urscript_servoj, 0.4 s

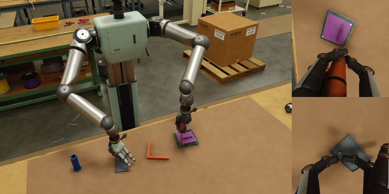R joints 55 33 -86 75 -65 -23 87, 508 -205 28, 0 2 -100, 78 62 1, 6, tips 0 -13 129, 23 101 130, 0 11 131, -23 103 129. L joints 90 27 -121 81 -60 9 -23, 556 198 157, -7 -2 -100, 98 21 -8, 22, tips 0 18 145, 23 9 140, 0 -21 148, -23 6 143. Torso joints 874. Base. Camera 1501 -323 1190, -77 25 -59, 34 94 -5
servoj([0.9522, 0.5774, -1.5014, 1.3099, -1.1296, -0.4090, 1.5159]) # right
rq_move(242) # right
set_thumb([0.000, -0.013, 0.129]) # right
set_index([0.023, 0.101, 0.130]) # right
set_middle([0.000, 0.011, 0.131]) # right
set_ring([-0.023, 0.103, 0.129]) # right
servoj([1.5671, 0.4752, -2.1176, 1.4122, -1.0482, 0.1509, -0.4064]) # left
rq_move(211) # left
set_thumb([0.000, 0.018, 0.145]) # left
set_index([0.023, 0.009, 0.140]) # left
set_middle([0.000, -0.021, 0.148]) # left
set_ring([-0.023, 0.006, 0.143]) # left
set_torso([0.874])
set_base([0.000, 0.000, 0.0000])

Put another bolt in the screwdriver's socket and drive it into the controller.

servoj([0.9524, 0.5765, -1.5017, 1.3088, -1.1298, -0.4092, 1.5159]) # right
rq_move(243) # right
set_thumb([0.000, -0.013, 0.128]) # right
set_index([0.023, 0.103, 0.129]) # right
set_middle([0.000, 0.011, 0.130]) # right
servoj([1.5582, 0.4748, -2.1193, 1.4056, -1.0410, 0.1475, -0.4109]) # left
rq_move(241) # left
set_thumb([0.000, 0.000, 0.138]) # left
set_middle([0.000, 0.008, 0.134]) # left
set_ring([-0.023, 0.006, 0.142]) # left
set_base([0.000, 0.000, -0.0003])
